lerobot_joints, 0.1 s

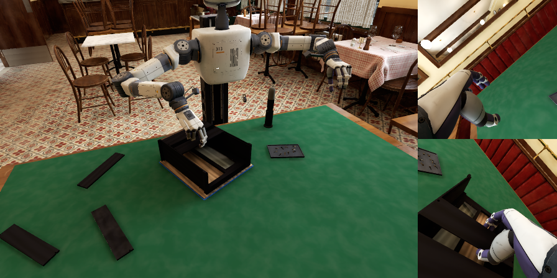R joints 49 67 -49 111 68 -61 15, 542 -292 882, 1 1 -100, 90 43 1, 48, tips 15 13 124, 24 76 125, 7 76 125, -10 43 56, -21 42 51. L joints 29 84 -23 121 58 -36 33, 558 340 1022, 48 -13 -87, -84 22 -50, 70, tips 15 -5 124, 24 -89 125, 6 -89 125, -10 -40 66, -21 -39 60. Torso joints 623. Base. Camera 1359 -470 1441, -80 23 -55, 30 95 -4
{"right_j1.pos": 49.4, "right_j2.pos": 67.0, "right_j3.pos": -49.3, "right_j4.pos": 111.4, "right_j5.pos": 68.1, "right_j6.pos": -60.9, "right_j7.pos": 14.7, "right_grip.pos": 50, "right_thumb_x.pos": 15.5, "right_thumb_y.pos": 13.2, "right_thumb_z.pos": 124.1, "right_index_x.pos": 23.6, "right_index_y.pos": 75.8, "right_index_z.pos": 125.4, "right_middle_x.pos": 6.6, "right_middle_y.pos": 75.9, "right_middle_z.pos": 125.3, "right_ring_x.pos": -9.7, "right_ring_y.pos": 43.1, "right_ring_z.pos": 55.8, "right_little_x.pos": -21.4, "right_little_y.pos": 41.7, "right_little_z.pos": 50.7, "left_j1.pos": 28.8, "left_j2.pos": 84.4, "left_j3.pos": -23.0, "left_j4.pos": 121.4, "left_j5.pos": 58.3, "left_j6.pos": -35.8, "left_j7.pos": 33.2, "left_grip.pos": 73, "left_thumb_x.pos": 15.0, "left_thumb_y.pos": -4.5, "left_thumb_z.pos": 124.1, "left_index_x.pos": 23.6, "left_index_y.pos": -89.1, "left_index_z.pos": 125.4, "left_middle_x.pos": 6.2, "left_middle_y.pos": -89.2, "left_middle_z.pos": 125.0, "left_ring_x.pos": -9.8, "left_ring_y.pos": -40.4, "left_ring_z.pos": 66.1, "left_little_x.pos": -21.0, "left_little_y.pos": -38.9, "left_little_z.pos": 59.7, "t1.pos": 623.4, "forward.pos": 0.0, "left.pos": 0.0, "turn_left.pos": 0.0}

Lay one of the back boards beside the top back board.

{"right_j1.pos": 49.4, "right_j2.pos": 67.0, "right_j3.pos": -49.3, "right_j4.pos": 111.4, "right_j5.pos": 68.2, "right_j6.pos": -60.7, "right_j7.pos": 14.8, "right_grip.pos": 36, "right_thumb_x.pos": 15.4, "right_thumb_y.pos": 14.6, "right_thumb_z.pos": 124.2, "right_index_x.pos": 23.6, "right_index_y.pos": 75.8, "right_index_z.pos": 125.4, "right_middle_x.pos": 6.6, "right_middle_y.pos": 75.9, "right_middle_z.pos": 125.3, "right_ring_x.pos": -9.9, "right_ring_y.pos": 42.6, "right_ring_z.pos": 55.9, "right_little_x.pos": -21.1, "right_little_y.pos": 41.4, "right_little_z.pos": 51.1, "left_j1.pos": 28.7, "left_j2.pos": 84.5, "left_j3.pos": -23.0, "left_j4.pos": 121.4, "left_j5.pos": 58.3, "left_j6.pos": -35.7, "left_j7.pos": 33.2, "left_grip.pos": 72, "left_thumb_x.pos": 15.0, "left_thumb_y.pos": -4.2, "left_thumb_z.pos": 124.2, "left_index_x.pos": 23.6, "left_index_y.pos": -89.7, "left_index_z.pos": 125.1, "left_middle_x.pos": 6.2, "left_middle_y.pos": -89.6, "left_middle_z.pos": 125.0, "left_ring_x.pos": -9.8, "left_ring_y.pos": -40.4, "left_ring_z.pos": 66.2, "left_little_x.pos": -20.6, "left_little_y.pos": -38.9, "left_little_z.pos": 59.1, "t1.pos": 623.5, "forward.pos": 0.0, "left.pos": 0.2, "turn_left.pos": 0.0}
